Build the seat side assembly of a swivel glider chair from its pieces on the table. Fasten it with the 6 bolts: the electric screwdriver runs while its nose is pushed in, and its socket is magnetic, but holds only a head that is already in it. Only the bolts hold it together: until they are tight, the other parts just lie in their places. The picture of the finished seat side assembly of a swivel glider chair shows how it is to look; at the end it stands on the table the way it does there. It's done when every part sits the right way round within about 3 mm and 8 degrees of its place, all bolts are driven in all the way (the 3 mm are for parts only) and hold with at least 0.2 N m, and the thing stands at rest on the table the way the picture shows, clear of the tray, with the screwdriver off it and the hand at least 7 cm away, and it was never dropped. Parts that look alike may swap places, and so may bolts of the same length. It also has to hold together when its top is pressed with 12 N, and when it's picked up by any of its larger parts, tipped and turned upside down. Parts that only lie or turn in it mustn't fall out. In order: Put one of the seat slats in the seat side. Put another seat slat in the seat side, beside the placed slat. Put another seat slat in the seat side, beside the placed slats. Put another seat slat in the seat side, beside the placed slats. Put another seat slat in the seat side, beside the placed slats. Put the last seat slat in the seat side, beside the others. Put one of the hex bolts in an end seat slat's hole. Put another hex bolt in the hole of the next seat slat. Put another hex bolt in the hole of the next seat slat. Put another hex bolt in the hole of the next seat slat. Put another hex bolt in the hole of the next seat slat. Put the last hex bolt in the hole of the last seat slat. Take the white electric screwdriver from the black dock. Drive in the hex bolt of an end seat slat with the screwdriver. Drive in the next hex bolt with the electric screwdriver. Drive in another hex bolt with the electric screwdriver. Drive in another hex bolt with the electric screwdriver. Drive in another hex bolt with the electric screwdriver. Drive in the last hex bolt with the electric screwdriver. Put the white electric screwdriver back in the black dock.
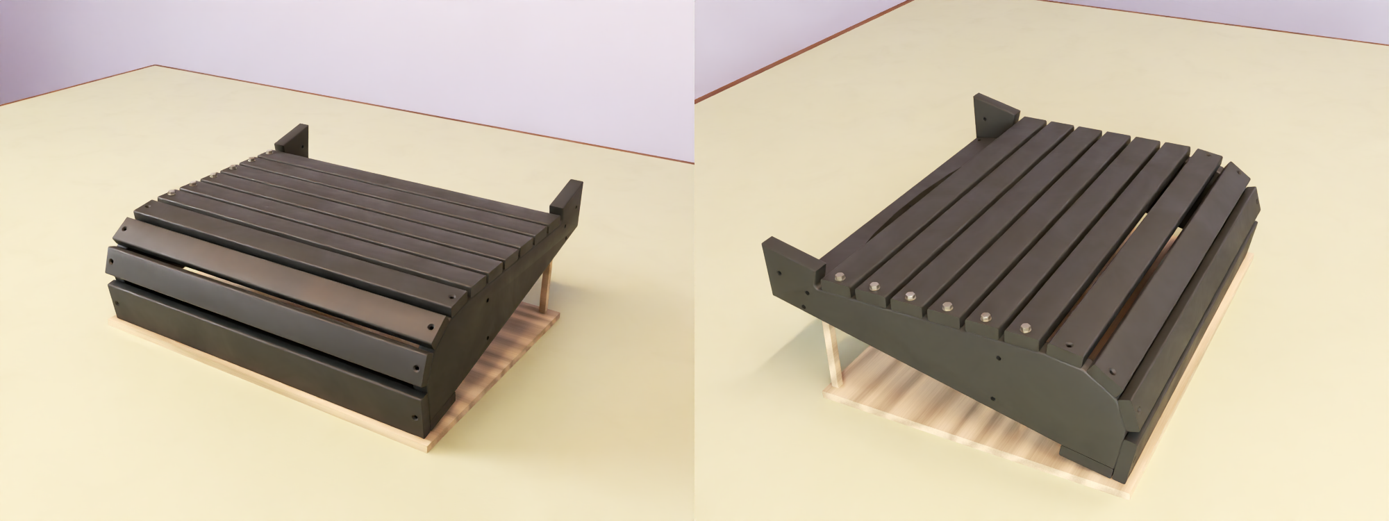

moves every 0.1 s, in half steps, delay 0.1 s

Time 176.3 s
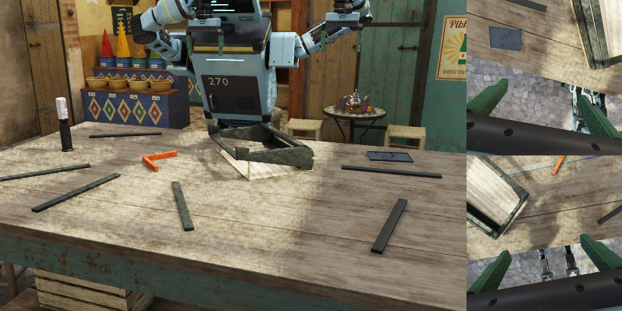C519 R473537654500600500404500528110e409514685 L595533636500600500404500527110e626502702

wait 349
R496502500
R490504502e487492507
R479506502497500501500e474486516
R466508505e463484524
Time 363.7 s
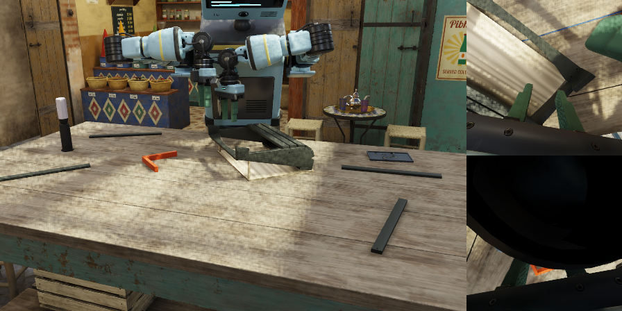C519 R473577615500599488541489410044e397530632 L495592620500600498433501574037e571522617

R458492485499518497500 L478504507500506500500
R445486481499524497500 L480504508500504500500
R435484478497528496500 L484502505500504500500
R426484478497532496500e449496551 L487502504502504501500
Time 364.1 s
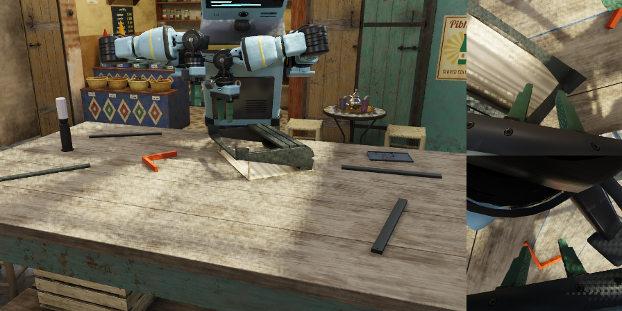C519 R464575612500599487529488405044e390530638 L491592621500600499435501576037e566523616

R421484475497534496500 L489502503
R420484472497534496500
R420484472497536496500
R419482474497536496500
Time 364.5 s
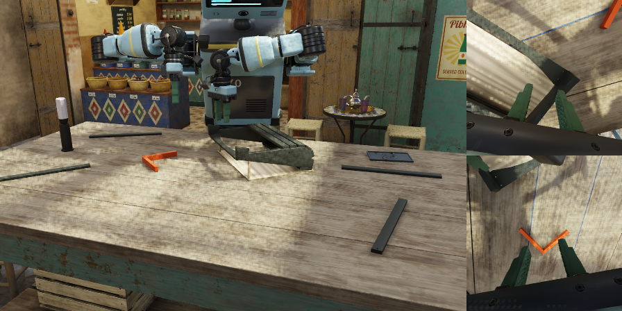C519 R447572607500599485503485401044e379531649 L488593622500600500437500578037e564523617

R419482474498536495500
R422484473496534494500
R423484474496534495500
R429486477497534496500
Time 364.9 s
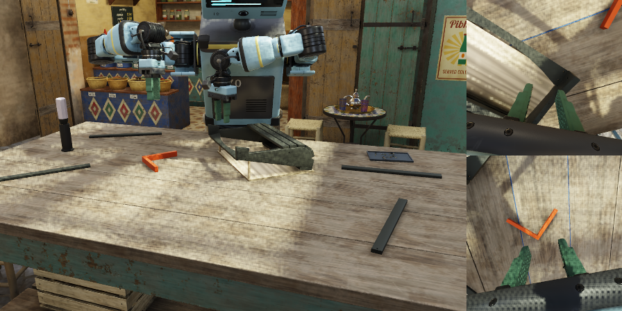C519 R429568601500599483476484404044e373532659 L489593622500600500437500578037e564523617

R442488482498534495500
R458490485496536494500
R473492491496536494500
R487494495496536494500
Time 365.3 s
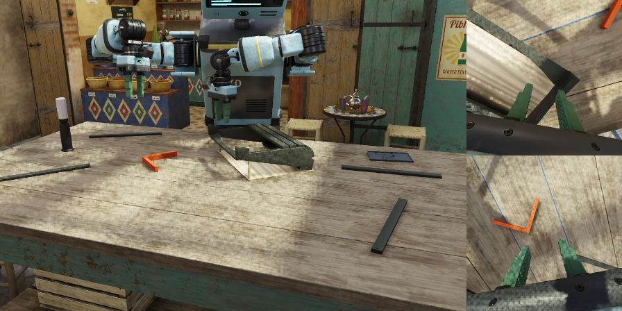C519 R416565597500598481451484415044e370533665 L489593622500600500437500578037e564523617

R495498497498534495500
R498500499498534495500
R500502500496534494500e499494506
R502502501496534494500
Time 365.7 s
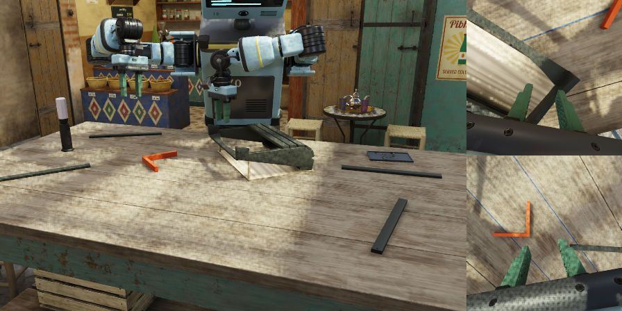C519 R414565596499598480429485431044e369533665 L489593622500600500437500578037e564523617

R502500501497534492500
R500502500497536492500
R501500498497536492500
R501500498497534492500
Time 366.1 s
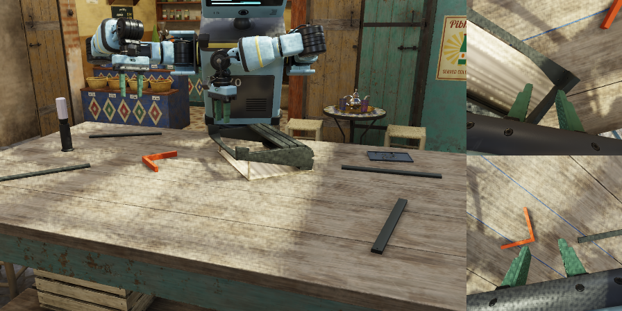C519 R414565596499597477412488454044e369533667 L489593622500600500437500578037e564523617

R501500498497532492500
R500500500497532492500
R500500500497532492500
R500500500497530492500
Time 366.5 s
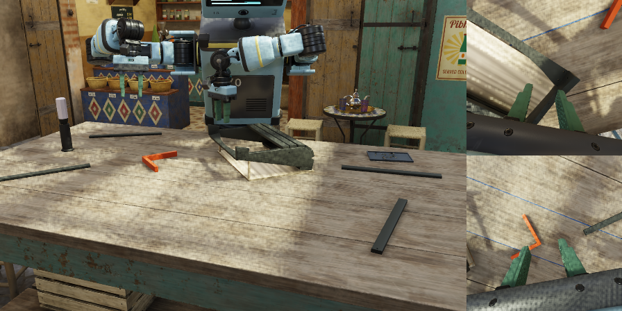C519 R414565596499597476403494478044e369533667 L489593622500600500437500578037e564523617

R500498500498524495500
R500498500498520495500
R500500500497514496500
R498502499499508497500
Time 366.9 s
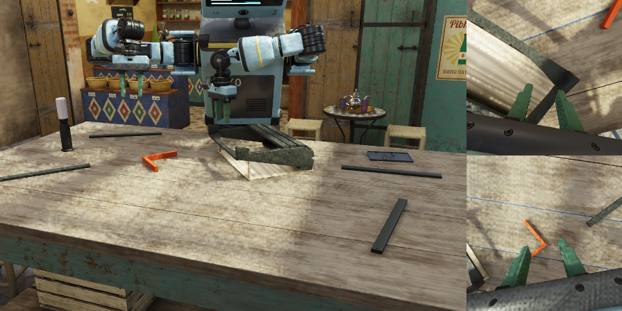C519 R414565596499597474400498496044e368533667 L489593622500600500437500578037e564523617

hold
R500500500500502500500
hold
hold
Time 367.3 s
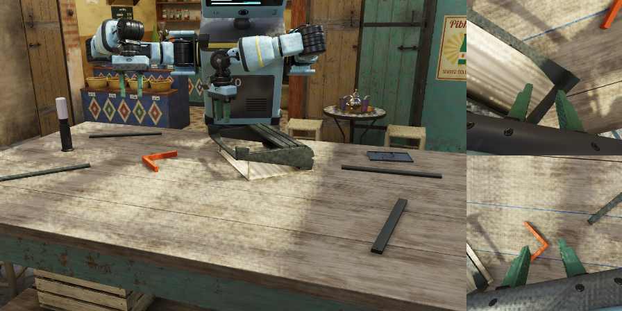C519 R414565596499596474400500501044e368534668 L489593622500600500437500578037e564523617

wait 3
B498498497
B495493490
B491488483
B487483476
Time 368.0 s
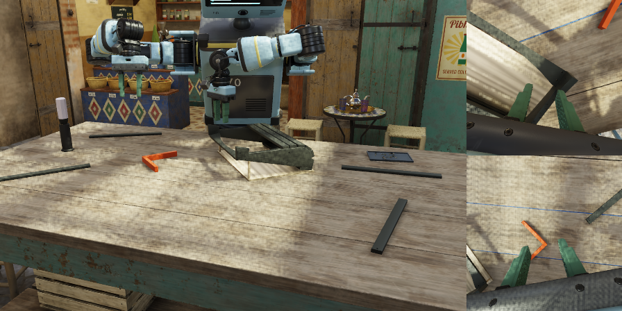C519 R412565598498596474400499503044e366534670 L487593622500600500438499578037e562523617

B484478469
B481474463
R497500501 B478472459
B475469455
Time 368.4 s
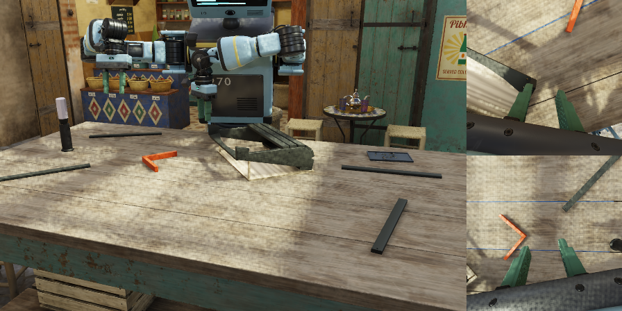C519 R392565614496596474401499512044e354534691 L469593632500600500445500584037e544523619

B474467452
B473466450
B473465449
B473466450
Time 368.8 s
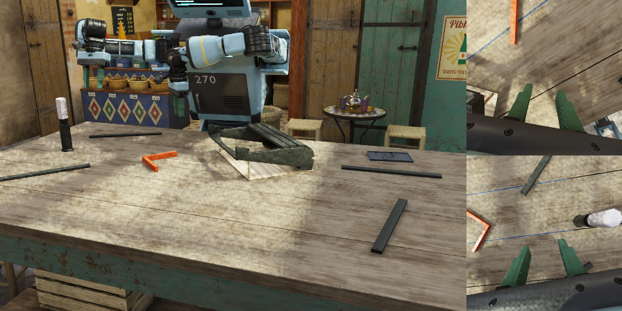C519 R364565644493596475404500526044e338534725 L443593651500600500458500591037e515523627

B474467452
B476469455
B477471457
B480474462
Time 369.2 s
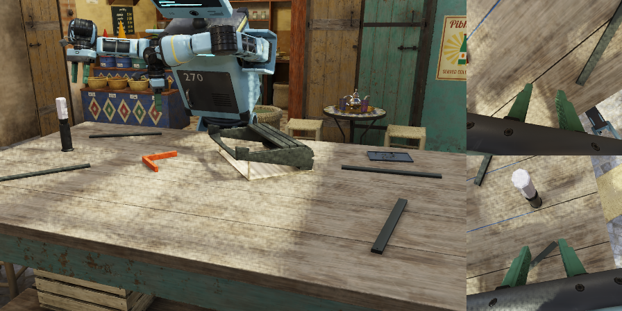C519 R341565679489596476409500541044e327534763 L420593674500600500472500596037e487523640

B483478468
B487483475
L502500496500500500500 B490487481
B494491488
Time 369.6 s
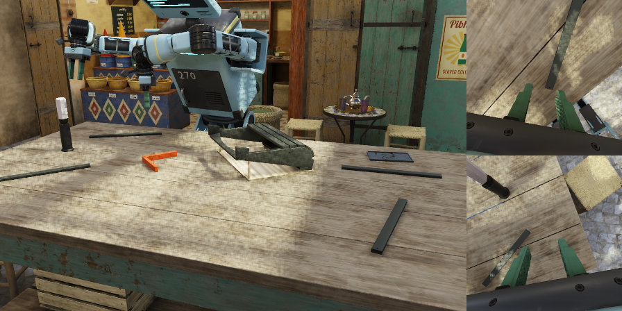C519 R328565705487596477413500550044e323534789 L406593691500600500482500598037e470523650

hold
hold
hold
hold
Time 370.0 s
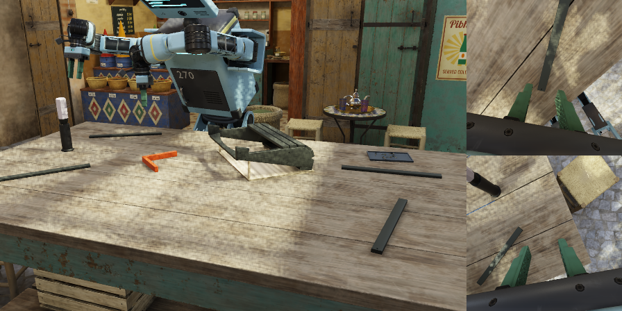C519 R326565710486596477414500551044e322534795 L403593695500600500484500599037e466523653

hold
hold
hold
hold
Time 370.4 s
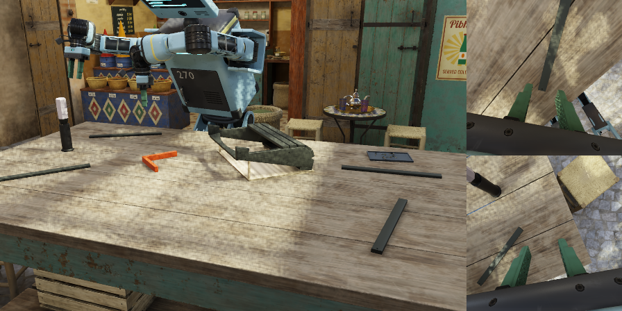C519 R326565710486596478414499551044e322534795 L403593695500600500484500599037e466523653

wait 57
L500502500
L500506500
L502514501
L501526503
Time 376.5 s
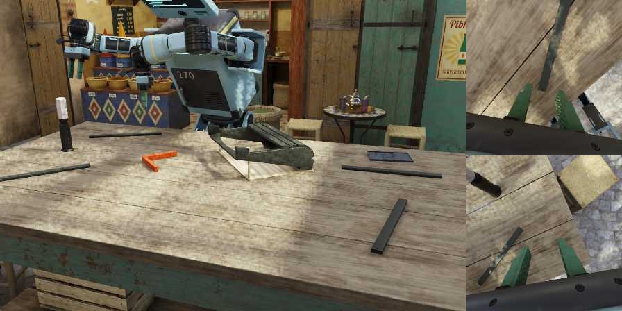C519 R326565710486596478414499551044e322534795 L403593695500600500484500599037e466523653

L500538504
L499550506500502500500
L501556507
L501560507
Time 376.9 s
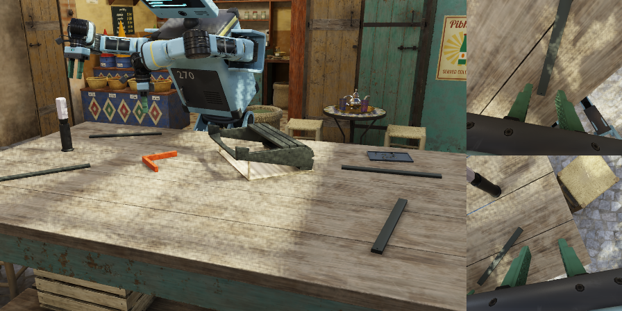C519 R326565710486596478414499551044e322534795 L403601696500600500485500599037e465528653

L499556506e488526505
L499548506
L501536503
L502522501500502500500
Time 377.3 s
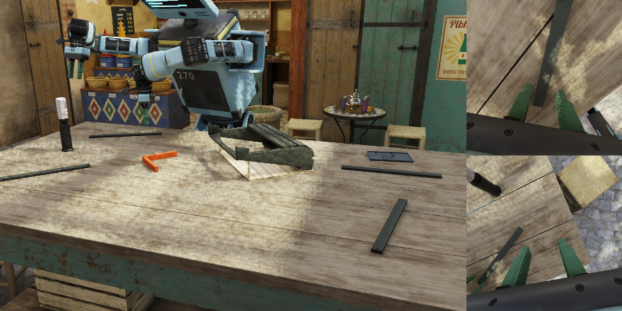C519 R326565710486596478414499551044e322534795 L403613697500600500485500599037e462534654

L500512500
L500506500
hold
hold
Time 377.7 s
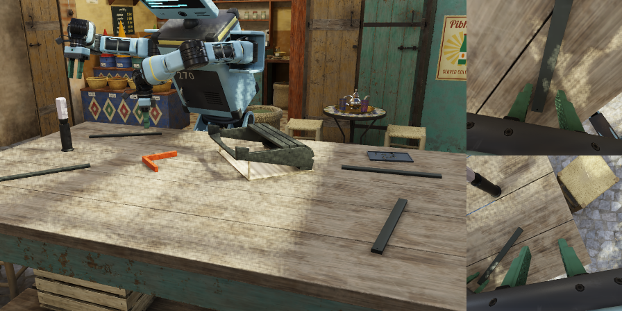C519 R326565709486596478414499551044e322534795 L403617697500600500486500599037e462536654

hold
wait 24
L500504500
L500510500
L500518500
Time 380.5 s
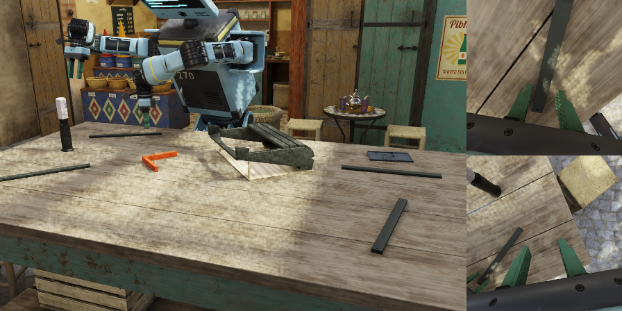C519 R326565710486596478414499551044e322534795 L404618697500600500486500599037e462537654

L500524500
L500526500
L501522498
L501516498
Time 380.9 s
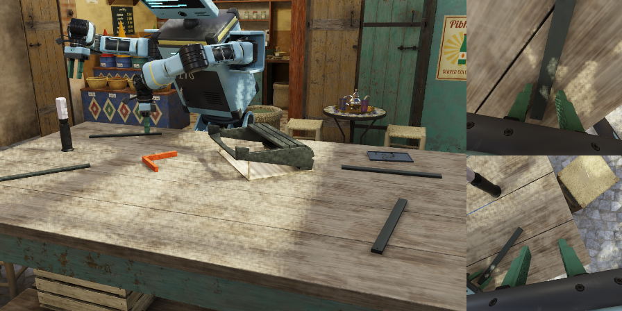C519 R326565710486596478414499551044e322534795 L404623697500600500486500599037e462540654

L501508498
L500504500
hold
hold
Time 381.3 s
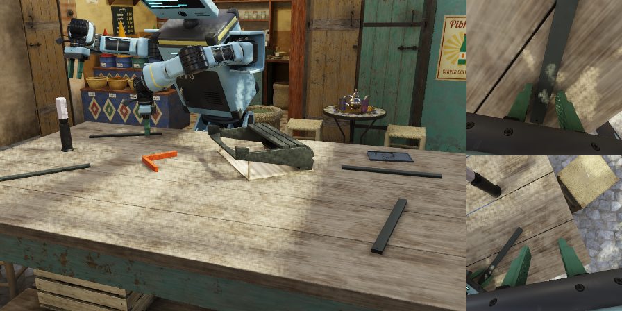C519 R326565710486596478414499551044e322534795 L404624697500600500486500599037e461541654

L500500500500500500463
hold
hold
hold
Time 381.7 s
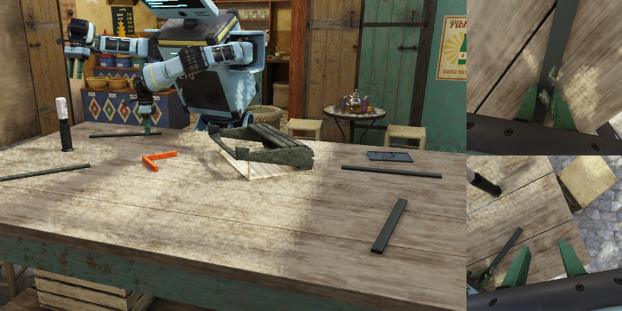C519 R326565709486596478414499551044e322534795 L404624697500600500486500599023e461541654

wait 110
L500498500
L498494499
L498490499
L504484497
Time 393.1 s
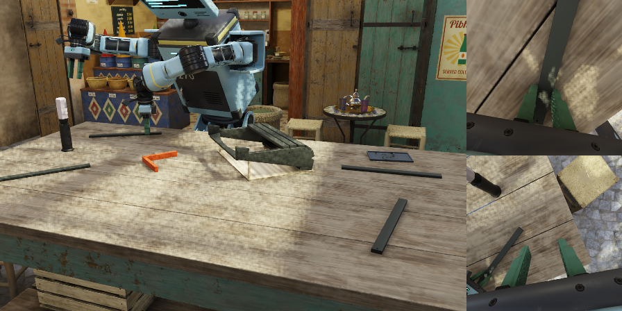C519 R326565710486596478414499551044e322534795 L403624697501600500486500599022e461541654

L507474495500502500500e510476494
L516466486500506500500
L526464475500508500500
L539464464501512498500
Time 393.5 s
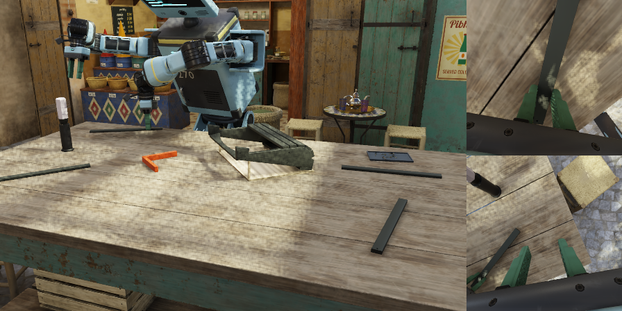C519 R326565710486596478414499551044e322533795 L406618695501600500489500599022e464537653

L551462454502516496500
L560464445502518496500e570470464
L567470440502518496500
L569474434502520496500
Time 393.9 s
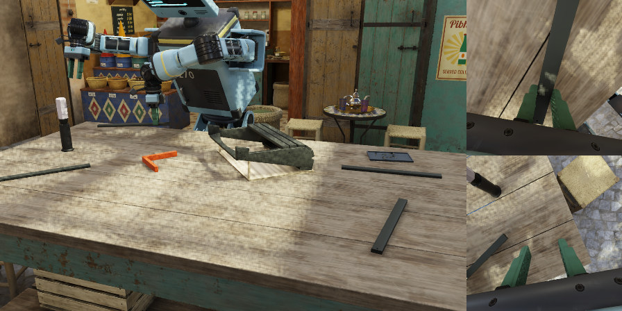C519 R326565710486596478414499551044e322533795 L418610684502600501501499600022e476531645

L569476434502522496500
L570472433502522496500e587478479
Re499504497 L570474437502520496500
L569474439502520496500
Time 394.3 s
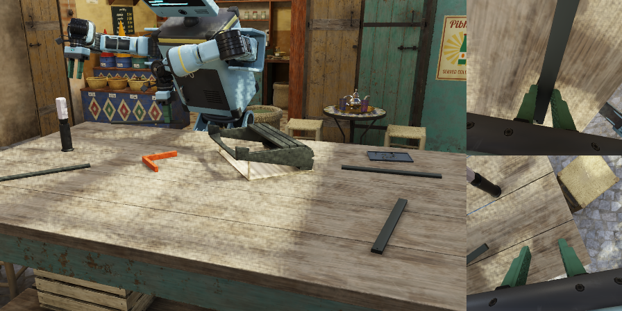C519 R326565709486596477414499551044e322533795 L434604669505600502518497598022e496527639

L569474439503522495500e583486495
L566470437502520496500
L567474435502520496500
L571476435505520496500
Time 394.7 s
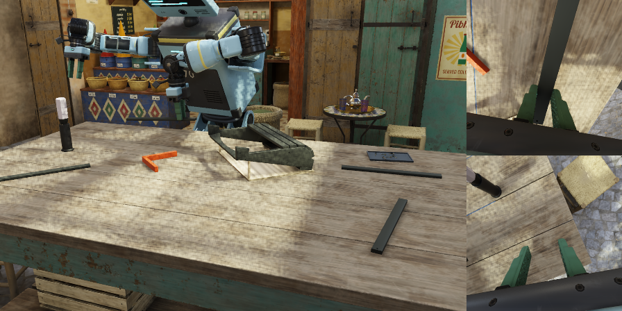C519 R326565710486596478414499551044e322533795 L449598655508600503533495594022e515524638

L570474433504522497500
L571480431502522496500e571496514
Re499506497 L571484431502522496500
L570486433504522497500
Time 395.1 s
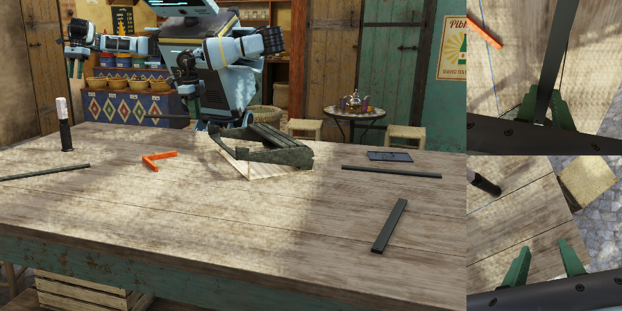C519 R326565709486596477414499551044e322533795 L465593641512599504548491587022e533524640

L571486431505522496500e553504518
Re500498500 L570486430504522497500
L574488430504522497500
L575488428504524497500
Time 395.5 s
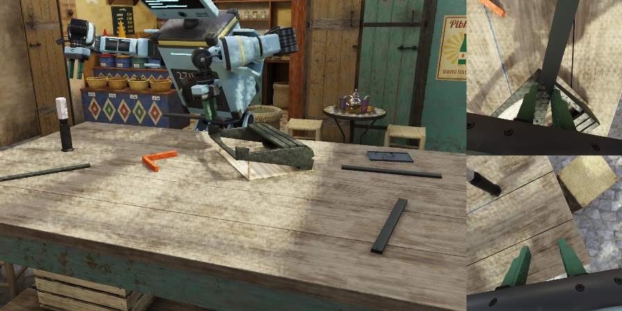C519 R326564709486596477414500551044e322534794 L481590625514599505562487577022e545525644

L577498434505524496500
L576494431505524496500
L577496429506524496500
L574498430505522498500
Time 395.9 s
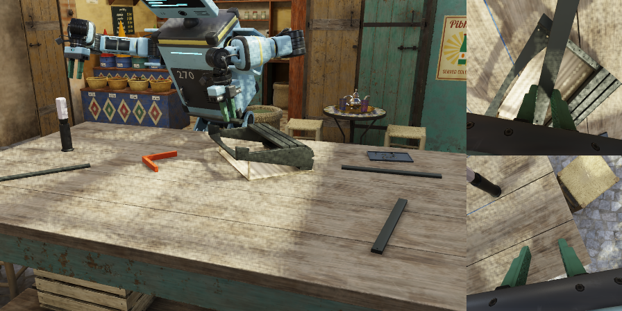C519 R326565710486596478414499551044e322533795 L498589610518598507575482564022e552527647

L575502428504522497500e507502504
L574506430504522497500
L576506426506522496500
L570508433506522496500
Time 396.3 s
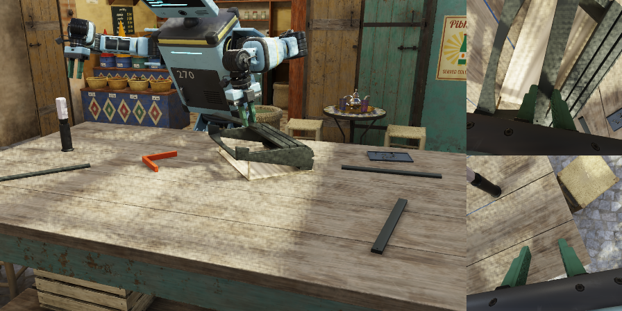C519 R326565710486596478414499551044e322533795 L513589596520598507583479552022e554528648

L562508440504520497500
L551508449501516498500
L538506461503512499500
L524504474503508499500e482498491
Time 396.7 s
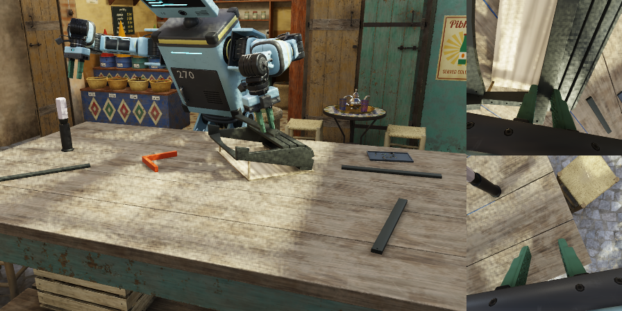C519 R326565710486596478414499551044e322533795 L528591582523597508589475537022e551530646

L513502484501506498500
L506502492
hold
hold
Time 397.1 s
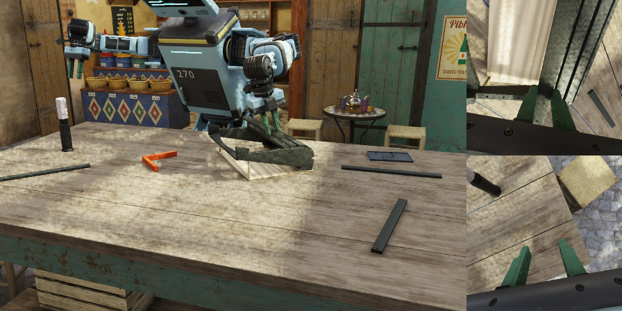C519 R326565710486596478414499551044e322533795 L531592579525597508590474534022e548530645

hold
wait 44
L495502504
L491508509
L490516511
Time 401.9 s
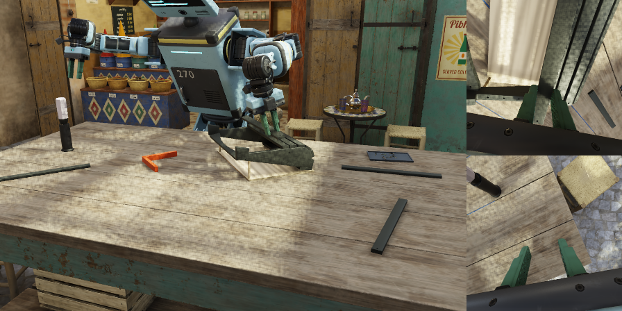C519 R326565709486596478414499551044e322533795 L530592580525597508590474534022e548530645

L491522509502502501500
L493524505
L495522502
L497516501
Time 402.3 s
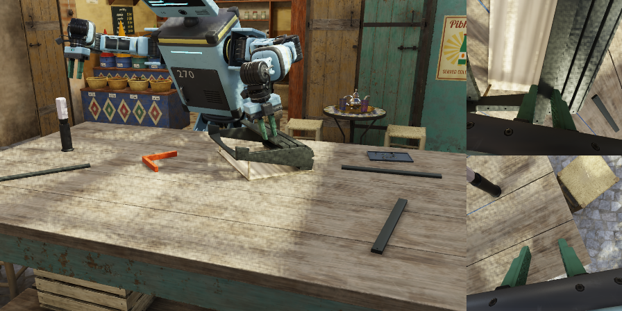C519 R326565709486596478414499551044e322533795 L529597581524597509591474533022e549532645

L500510500
hold
hold
hold
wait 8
